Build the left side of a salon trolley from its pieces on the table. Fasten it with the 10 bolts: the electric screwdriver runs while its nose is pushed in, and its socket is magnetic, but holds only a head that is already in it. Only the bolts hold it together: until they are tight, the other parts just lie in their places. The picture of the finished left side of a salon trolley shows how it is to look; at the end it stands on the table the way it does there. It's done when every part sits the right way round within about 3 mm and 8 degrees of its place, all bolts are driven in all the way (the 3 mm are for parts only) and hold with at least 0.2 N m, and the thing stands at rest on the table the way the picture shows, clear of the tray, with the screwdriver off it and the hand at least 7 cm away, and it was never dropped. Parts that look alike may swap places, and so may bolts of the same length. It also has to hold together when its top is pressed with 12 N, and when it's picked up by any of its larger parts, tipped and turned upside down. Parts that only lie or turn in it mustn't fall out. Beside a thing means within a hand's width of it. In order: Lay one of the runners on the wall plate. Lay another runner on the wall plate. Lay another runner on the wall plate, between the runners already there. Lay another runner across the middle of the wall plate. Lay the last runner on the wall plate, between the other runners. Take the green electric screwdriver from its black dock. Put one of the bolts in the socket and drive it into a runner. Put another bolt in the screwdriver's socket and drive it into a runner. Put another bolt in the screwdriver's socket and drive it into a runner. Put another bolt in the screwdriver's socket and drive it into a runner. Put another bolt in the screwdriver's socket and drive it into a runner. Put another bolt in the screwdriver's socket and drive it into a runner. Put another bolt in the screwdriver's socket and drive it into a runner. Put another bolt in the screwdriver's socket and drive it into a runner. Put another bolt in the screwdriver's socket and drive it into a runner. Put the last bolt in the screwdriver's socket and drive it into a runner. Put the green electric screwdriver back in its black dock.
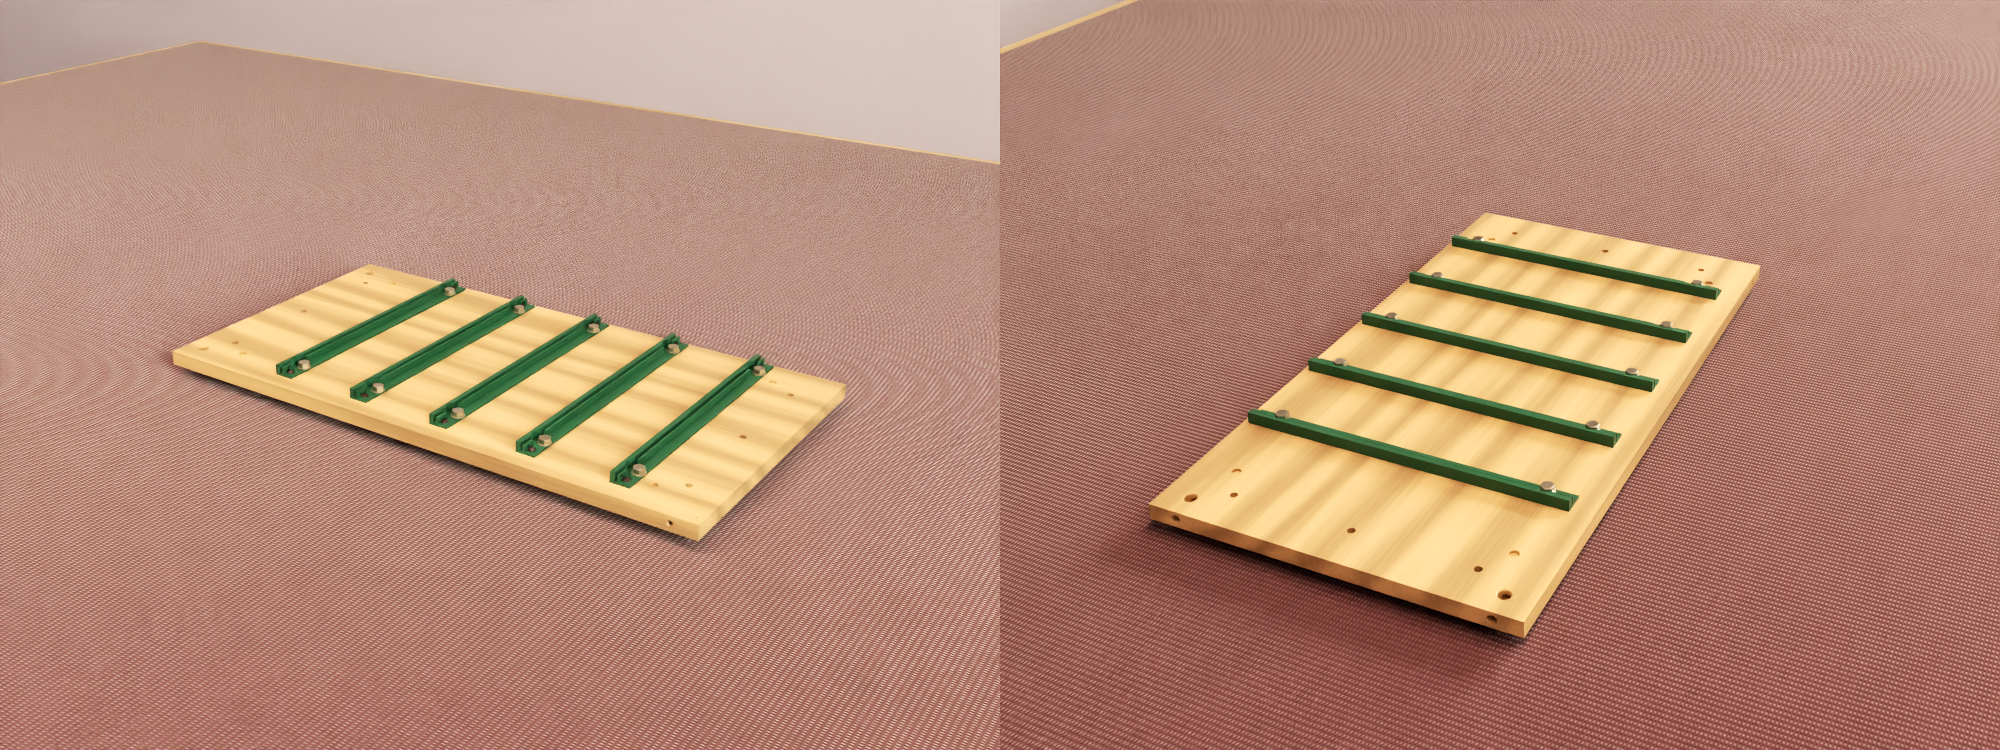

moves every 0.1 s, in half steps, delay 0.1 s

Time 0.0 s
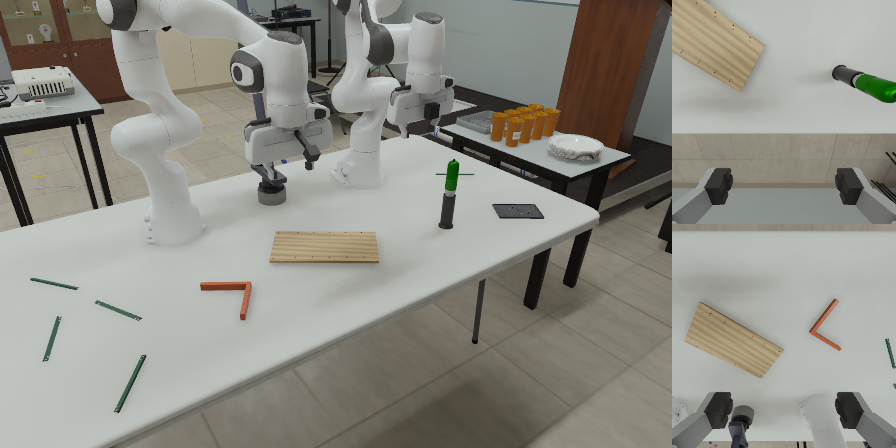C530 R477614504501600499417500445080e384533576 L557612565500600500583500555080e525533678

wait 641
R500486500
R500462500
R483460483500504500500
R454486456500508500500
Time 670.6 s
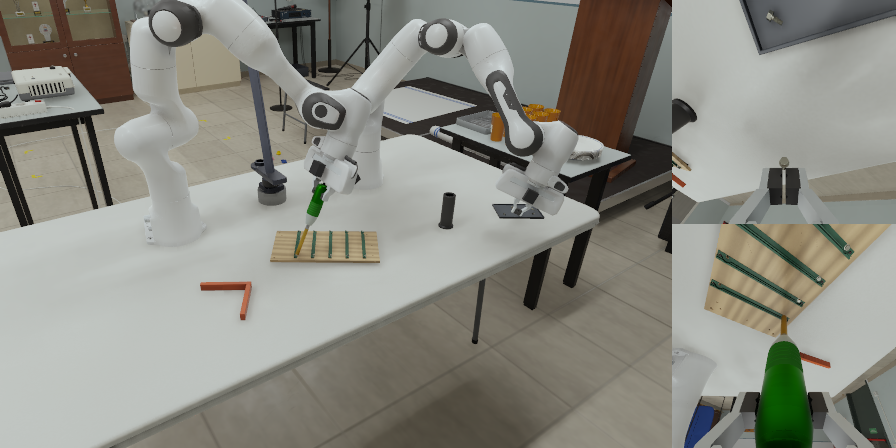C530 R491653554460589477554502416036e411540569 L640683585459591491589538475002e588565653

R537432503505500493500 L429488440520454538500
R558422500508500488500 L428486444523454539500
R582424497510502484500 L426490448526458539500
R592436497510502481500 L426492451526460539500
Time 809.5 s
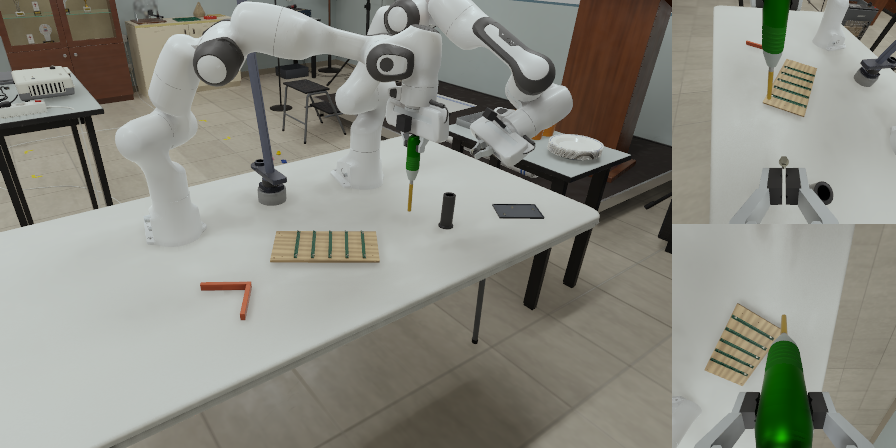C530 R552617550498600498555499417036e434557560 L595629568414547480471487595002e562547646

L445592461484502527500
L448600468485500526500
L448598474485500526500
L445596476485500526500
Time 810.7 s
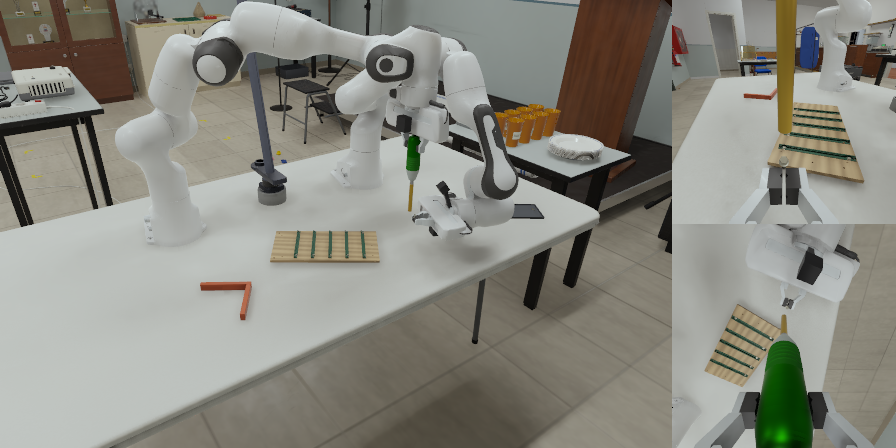C530 R552617550499600498555499417036e434557560 L556669551403500477477500597002e574573624

hold
hold
hold
hold
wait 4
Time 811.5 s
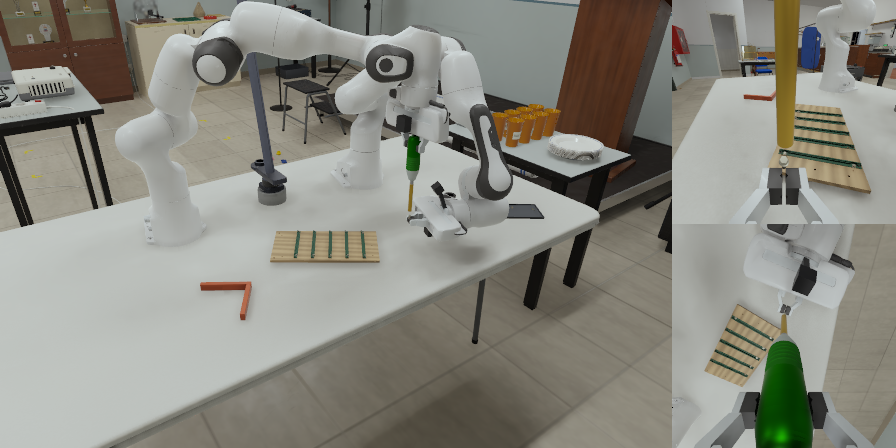C530 R552617550499600498555499417036e433557560 L553670550403500476476500597002e573572624

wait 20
R503504500
R504510499
R503514500
R503510500
R501506502
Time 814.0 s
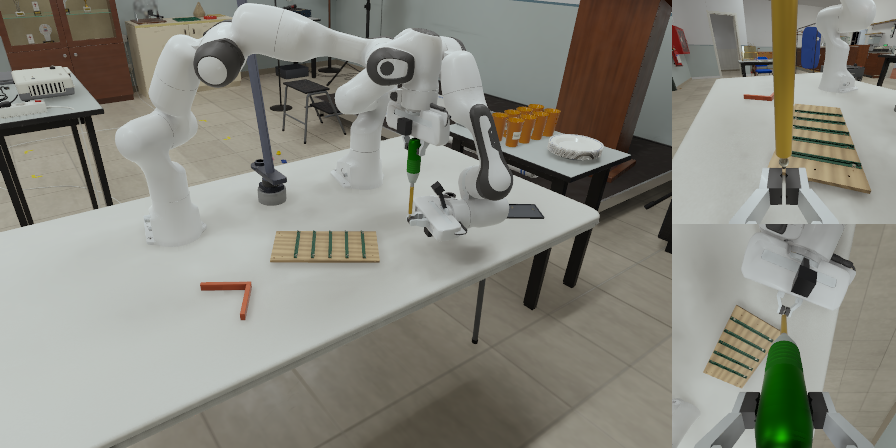C530 R553618550498600498555499417036e434558560 L553670550403500476476500597002e573572624

R500506500
R500506500
R500512500
R497520500
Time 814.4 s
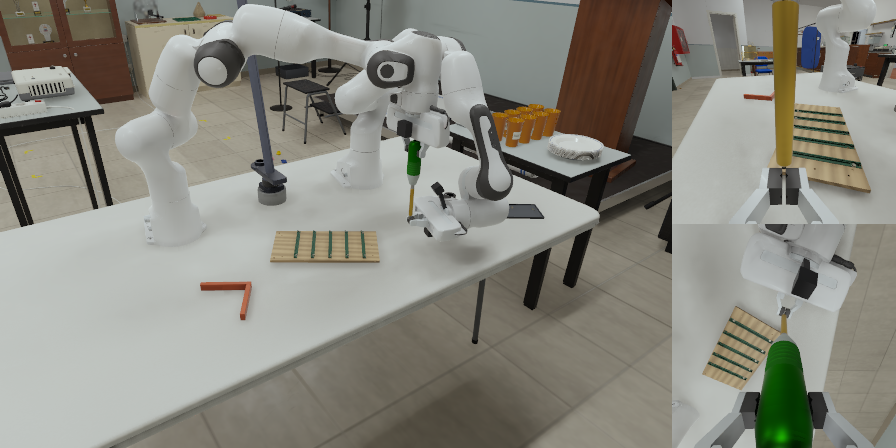C530 R553620550499600498555499417036e434558560 L553670550403500476476500597003e573572624

R497522500
R499518498
R500512500
R500498500
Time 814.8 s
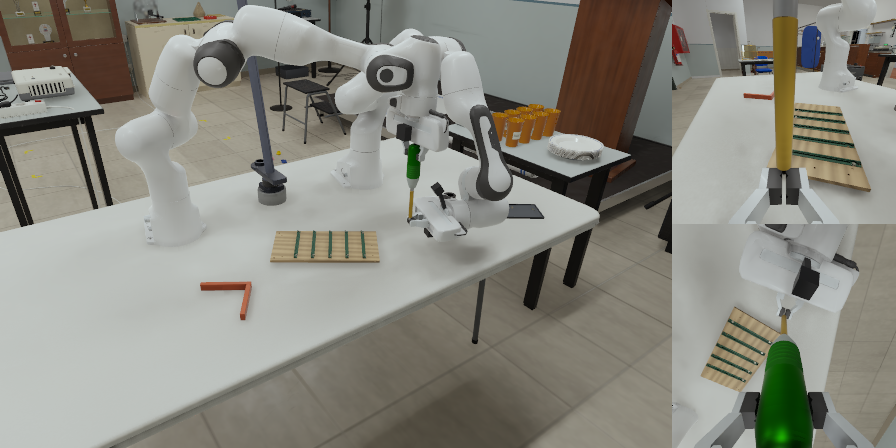C530 R553622550499600498555499417036e434558559 L553670551403500476476500597003e573572624

R500488500
R498488501
R497494500 L500498500
R497496500
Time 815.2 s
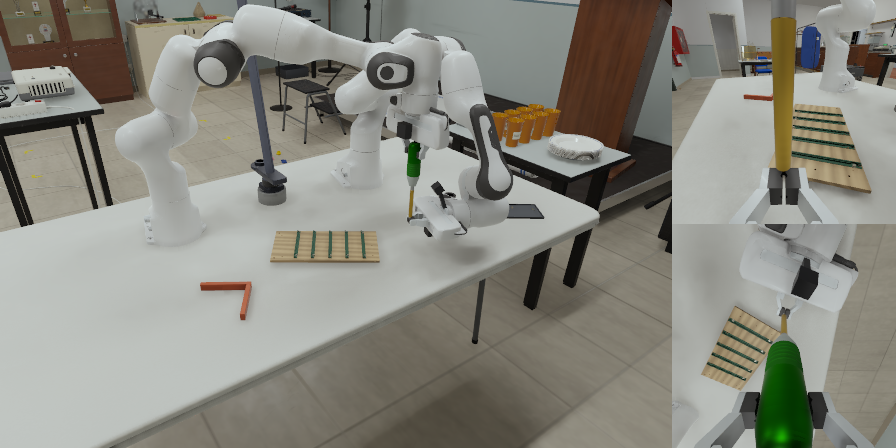C530 R553621550499600498555499417036e434558560 L553669550403500477477500597002e573572624

R496498498
R497504500
R500510500
R500516500
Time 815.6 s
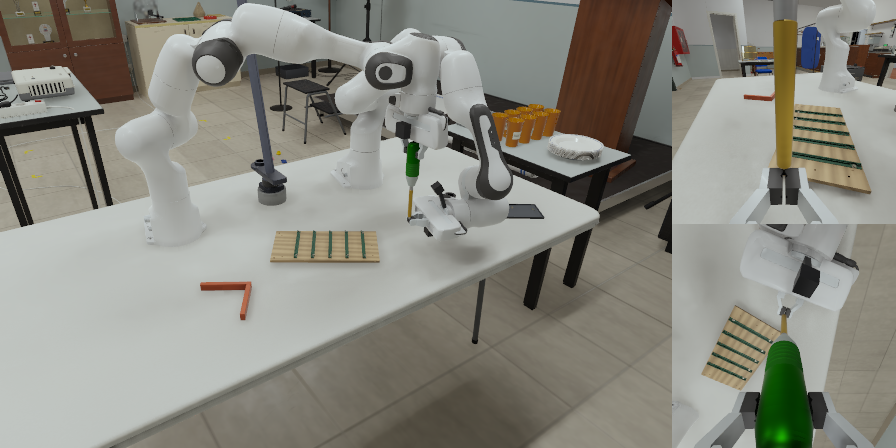C530 R552621550499600498555499417036e433557560 L553669550403500477477500597002e573572624

R497520500
R497516500
R499510498
R500498500
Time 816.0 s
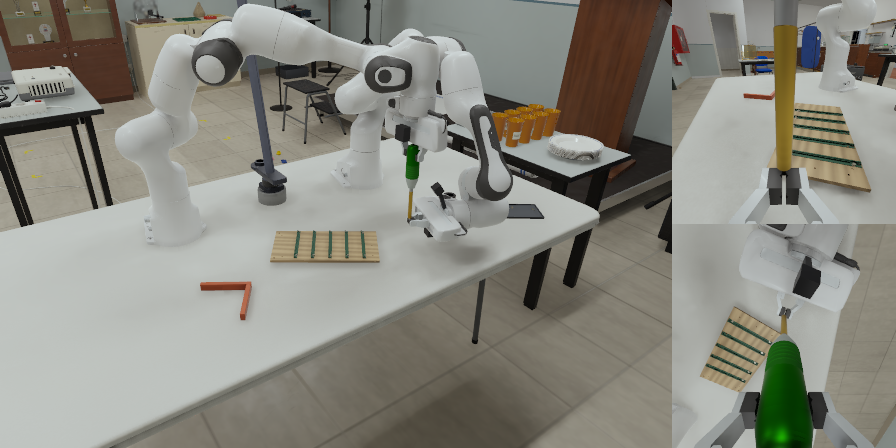C530 R552623550499600498555499417036e433557559 L553670550403500476476500597003e573572624

R500492500
hold
hold
R500500500
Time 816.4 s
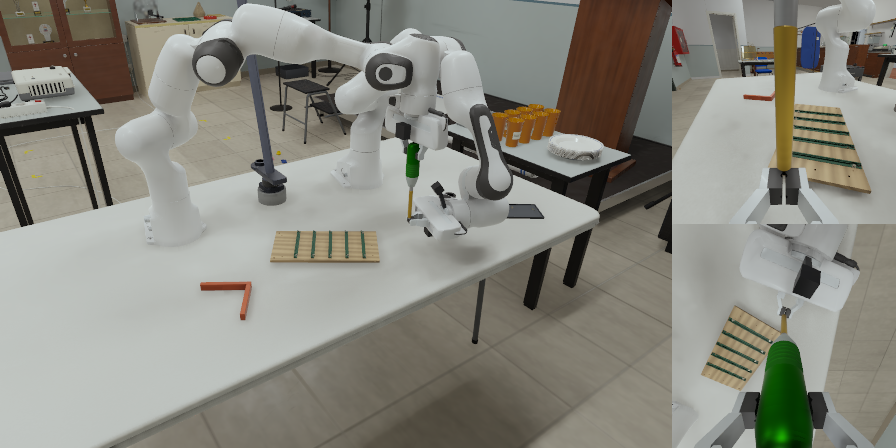C530 R552621550499600498555499417036e434557560 L553669550403500477477500597002e573572624

hold
hold
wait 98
L500500500500500500506
hold
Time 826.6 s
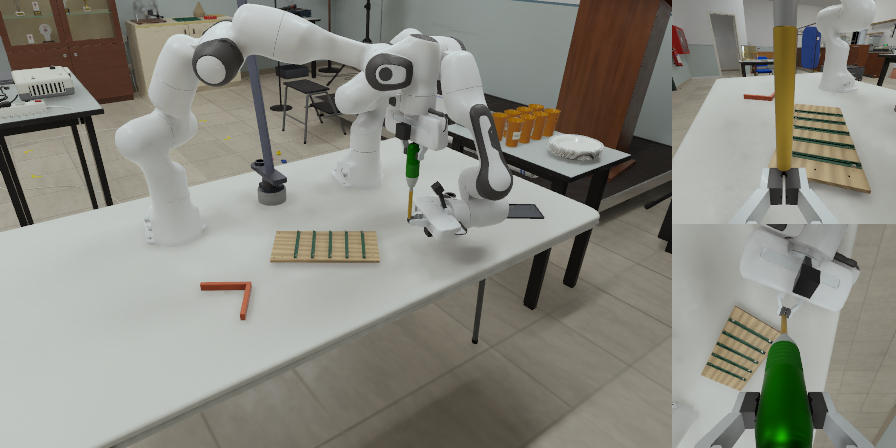C530 R552621550499600498555499417036e434557560 L553670550403500476476500597002e573572624

hold
hold
R496496501 L507502502
R487484506 L528506508499500496500
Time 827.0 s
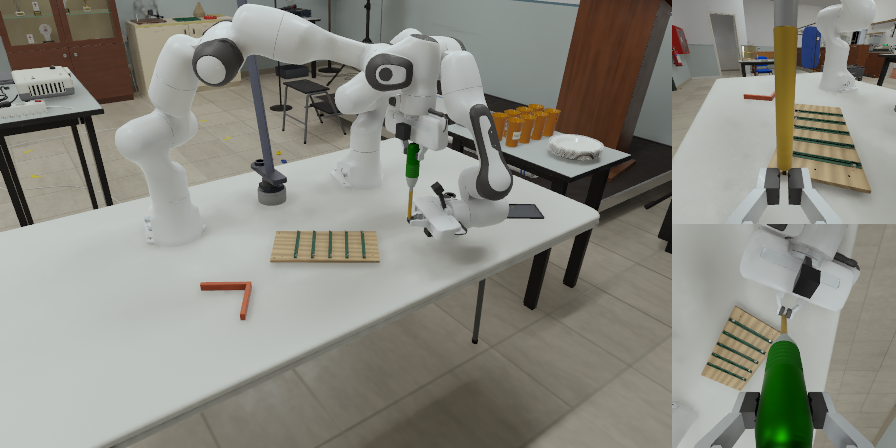C530 R552622550499600498555499417036e434558559 L553670550403500477477500597006e573572624

R472480514 L554504511495500488500
R445494529 L579490511490502477500
R422520541 L590472509485502468504
R413534549 L600460511484504463500
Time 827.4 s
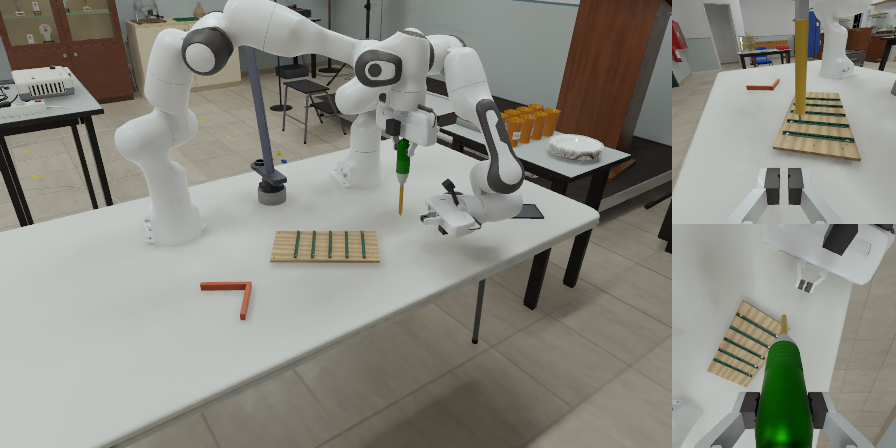C530 R544621554499600498555499417036e428552561 L565669552403510477478507597006e574572626

R414536548 L602460517486506462500
R414536548500500503500 L605468523486506459500
R416536549 L606474525484508461500
R417536548 L604480529486510462500
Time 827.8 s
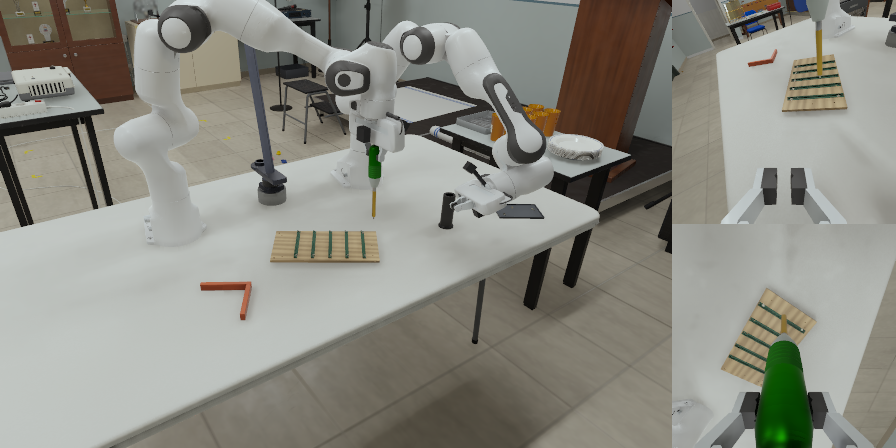C530 R526629565499600498555499417036e414542568 L587661556409534478486524596010e573565632

R423538543 L604484534489510462500
R438542535 L602492541489512462500
R456546525 L602500547489514462500
R478544514 L603502551489514462500
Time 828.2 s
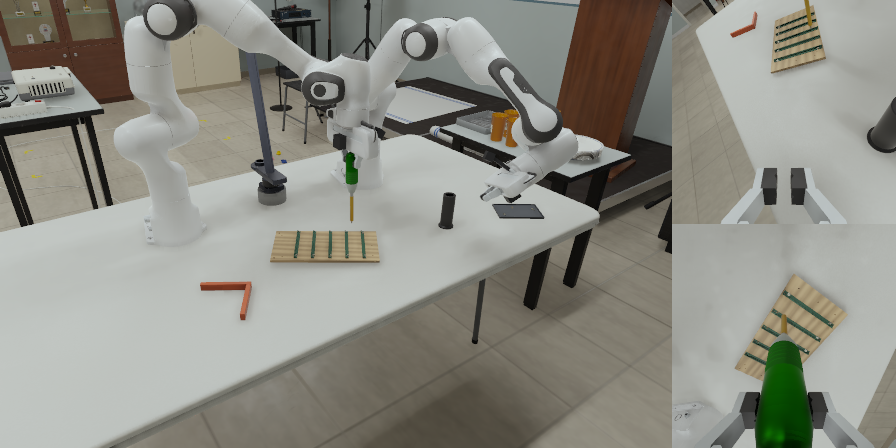C530 R511638573499600498555499417036e404537575 L609659564419555481502535594010e574562636

R491534505 L604498556490516461500
R498518501 L602500560491516463500e502494509
L596504559493518464500
L592510563494518463500
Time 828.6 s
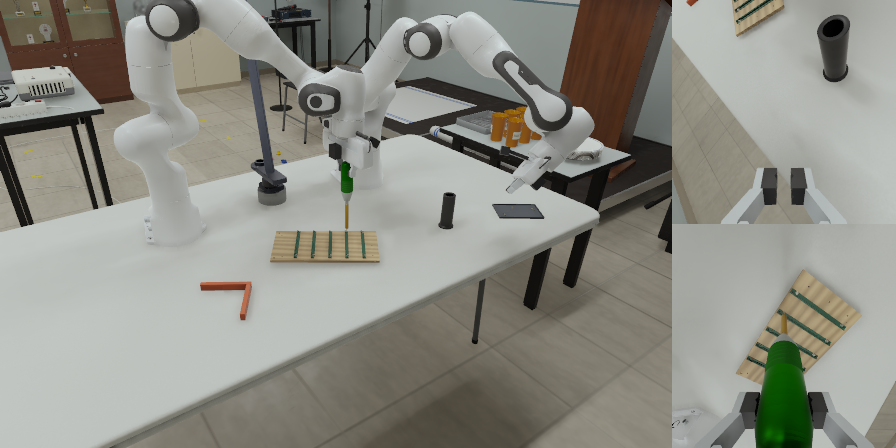C530 R509644574498600498555499417036e405538574 L630658575434574484522539589010e576561639

L590514567494520463500
L585518574496520464500
L580526577497522463500
L571532579500522463500
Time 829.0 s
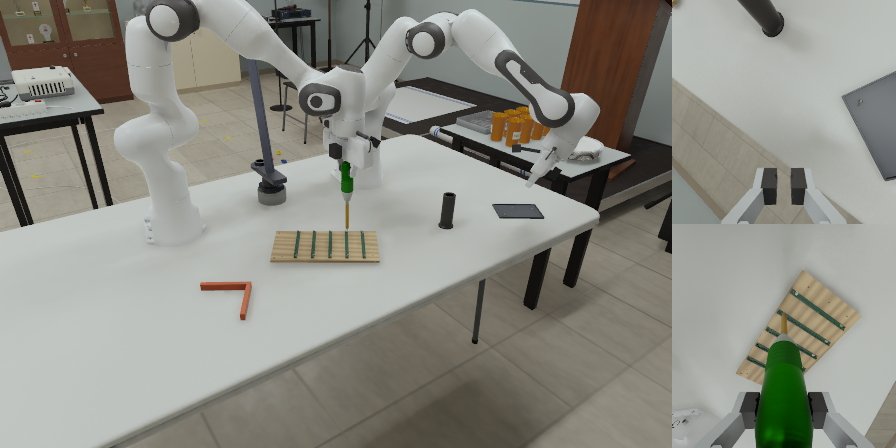C530 R510644575498600498555499417036e405538574 L649661590453588489545534583010e577560641

L565540578500522463500
L560556575501522465500
L552570569501524465500
L544584560504524465500
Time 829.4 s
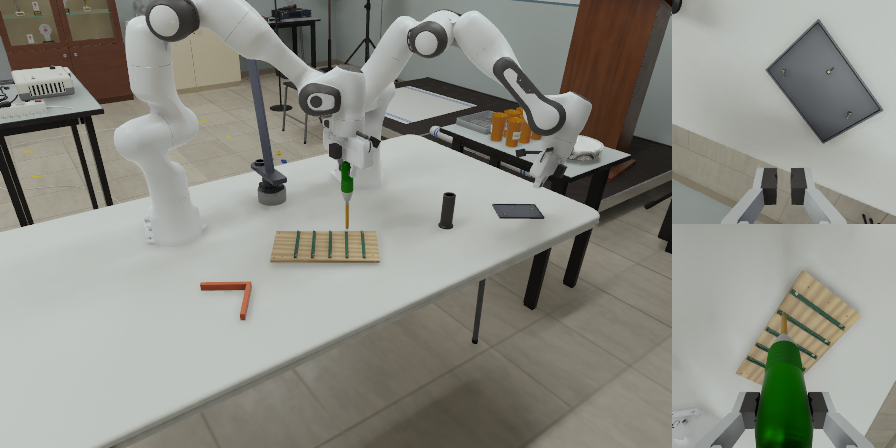C530 R510644574498600498555499417036e405538574 L663670606476597494565521573010e578559644

L537586552505522466500
L528584539505518472500
L519572528504514478500
L509560513502508487500
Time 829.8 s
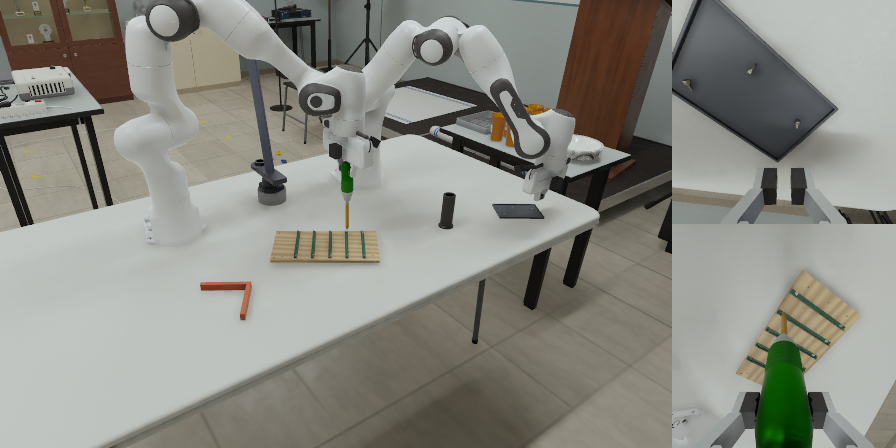C530 R510644575498600498555499417036e405538574 L671687616496600499578503562010e581564642

L501546504
L500528500
hold
hold
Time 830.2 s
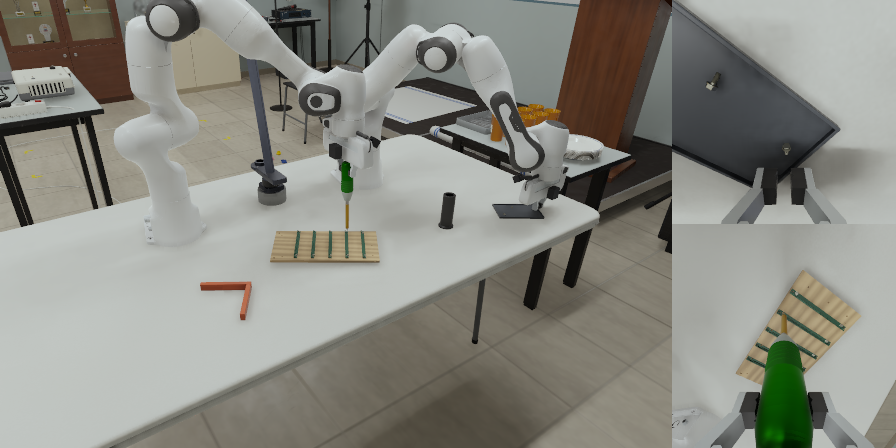C530 R510644575498600498555499417036e405538574 L671694617500600500580500560010e585569641

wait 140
L498500501
R500502500 L492500509
R500506503 L487502519500498500500
R500510503 L490502519
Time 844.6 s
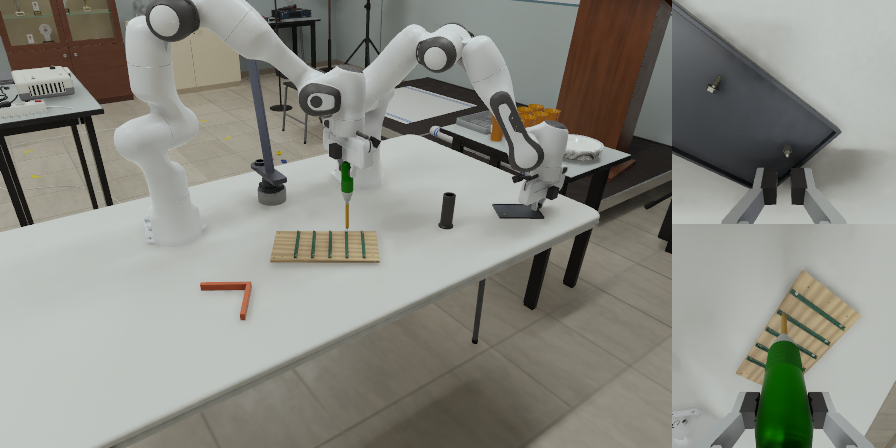C530 R510644574498600498555499417036e405538574 L671695617500600500580500560010e584568641

R500508503 L495502510
R501506502 L495502507
R501504502 L492504512
R500506500 L492508512500498500500
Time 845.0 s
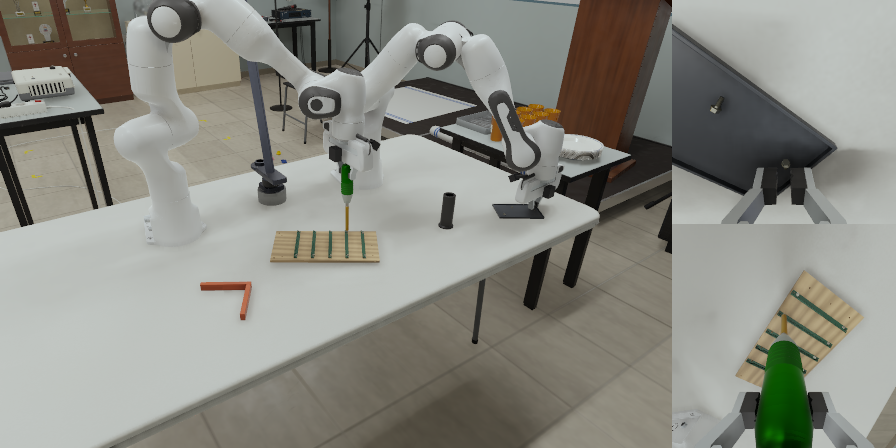C530 R510646575498600498555499417036e406538574 L669695620500600500579500561010e584567642

R499506498 L497510505
R500506500 L500508500
R500504500 L500506500500500500497
R500502500 L500504500500500500508
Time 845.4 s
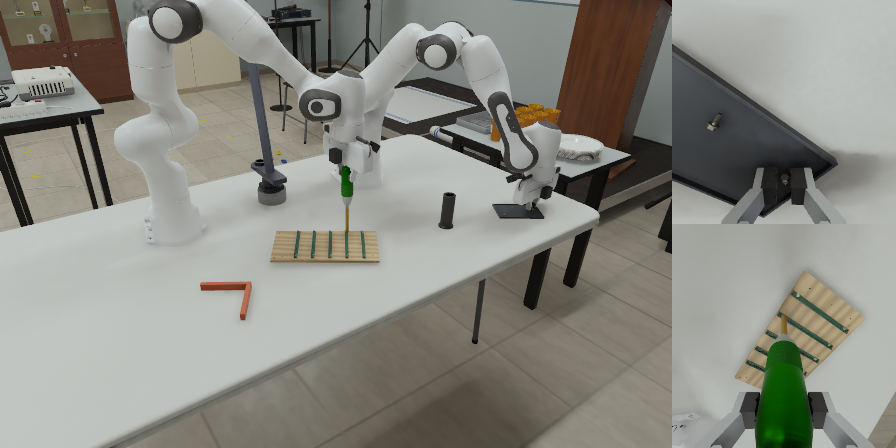C530 R510648575498600498555499417036e407538573 L668697622500600500579500562010e585568642

hold
L500500500500500500497
hold
hold
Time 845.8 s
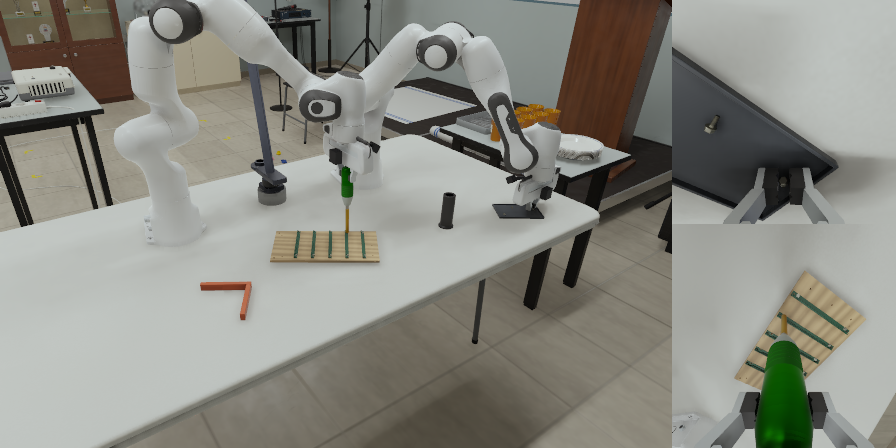C530 R510648575498600498555499417036e407539573 L668697622500600500579500562008e585568642

hold
L494500500
L487500500
L484500500
L484500500
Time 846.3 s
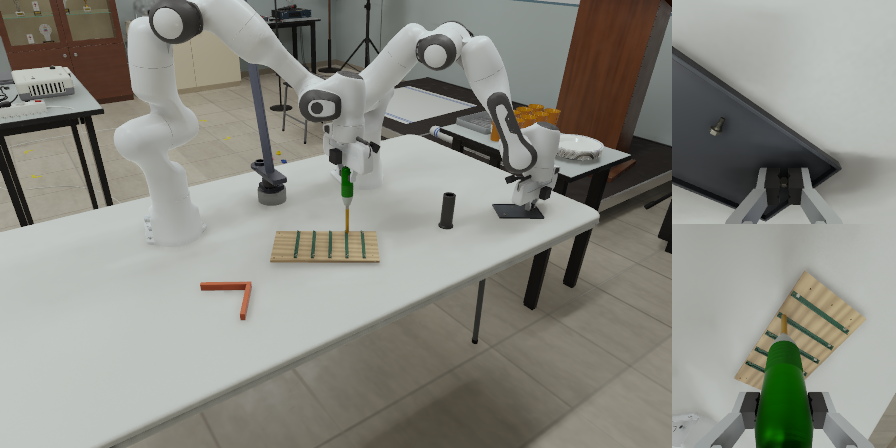C530 R510648575498600498555499417036e407539573 L667697622500600500579500562006e584567642

hold
L497500500500500500504
hold
hold
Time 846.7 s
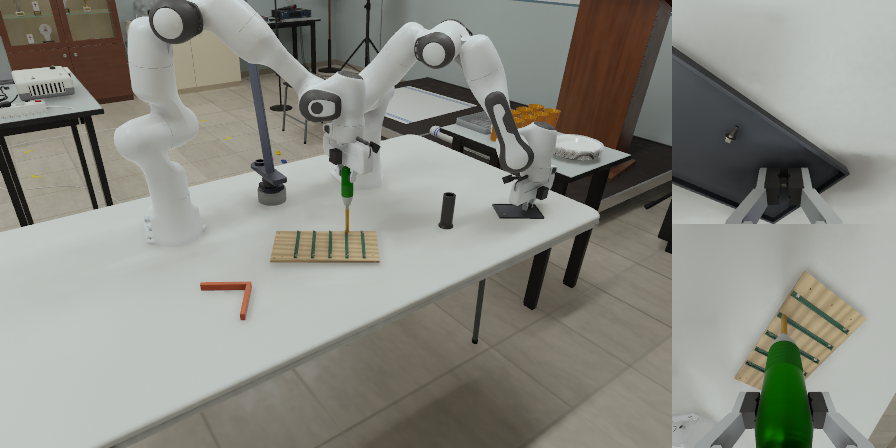C530 R510648575498600498555499417036e407539573 L665697622500600500579500562006e583566642

hold
hold
L505500493
L511500485
L514500480
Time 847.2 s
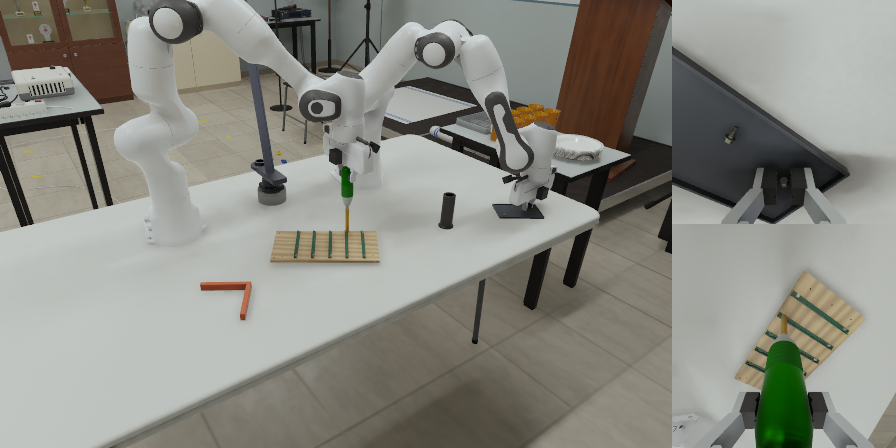C530 R510648575498600498555499417036e407539573 L665697621500600500578500562010e584566642

L514498483
L509500489
L505500496
hold
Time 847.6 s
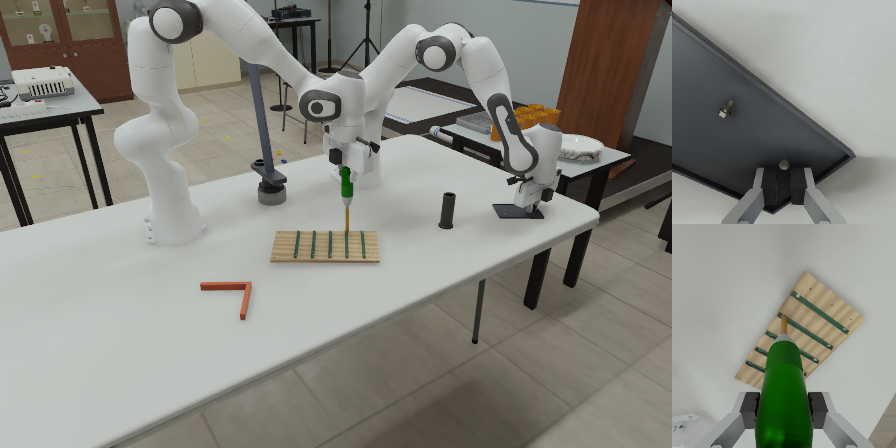C530 R510648575498600498555499417036e407539573 L668697618500600500578500562010e584568641

hold
hold
Le515494529
hold
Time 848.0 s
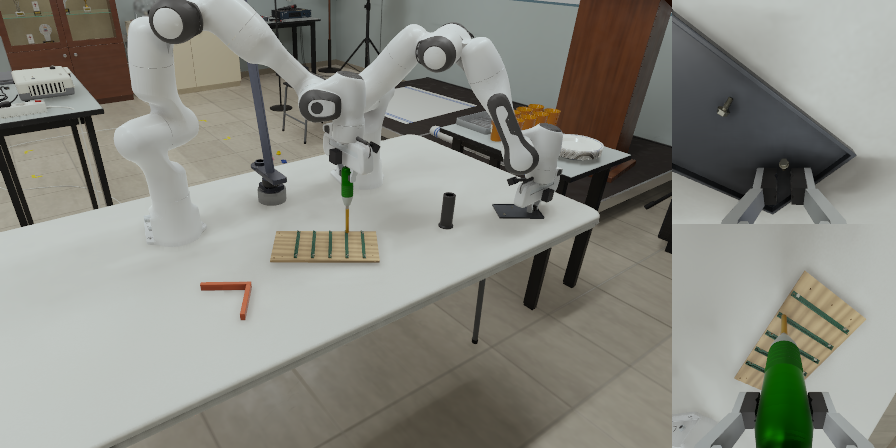C530 R510648575498600498555499417036e407539573 L668697618500600500579500562010e584568641

hold
R500500500
L500500503500500500500
L500500500
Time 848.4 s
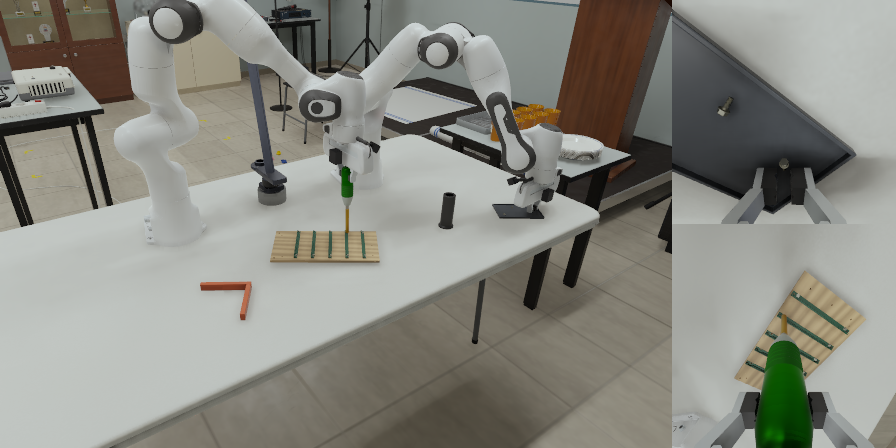C530 R510648575498600498555499417036e407539573 L668697618500600500579500562010e586568644

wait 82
R500502500
R498504501 L502500499
R498506501
R497508500 L500502497
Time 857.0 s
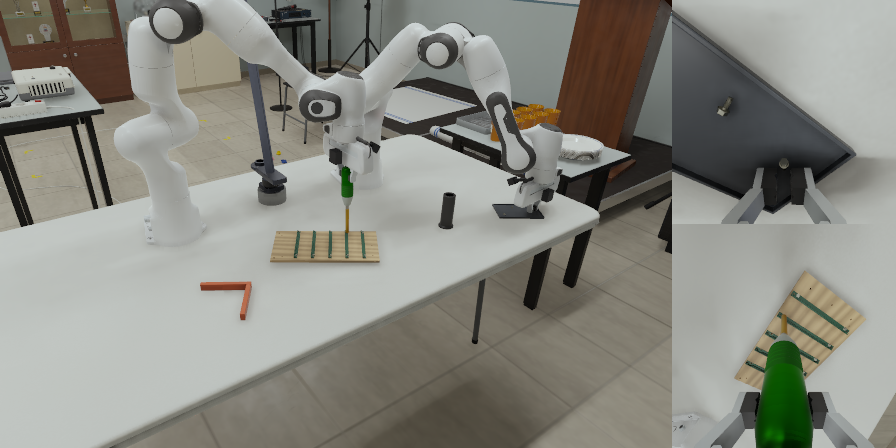C530 R510648575498600498555499417036e407539573 L668697618500600500579500562010e586568644

R497510500
hold
L501500502500500500497
hold
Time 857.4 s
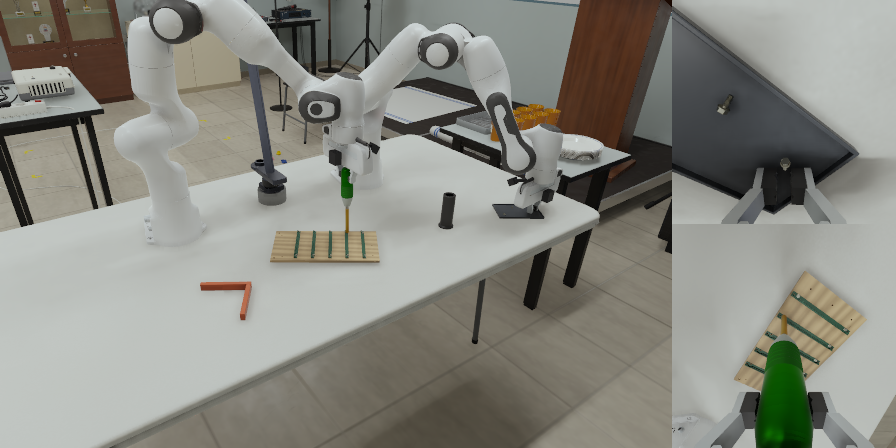C530 R509649575499600498555499417036e407539573 L668697617500600500579500562010e586568644

L500500500500500500508
L500500500500500500497
hold
hold
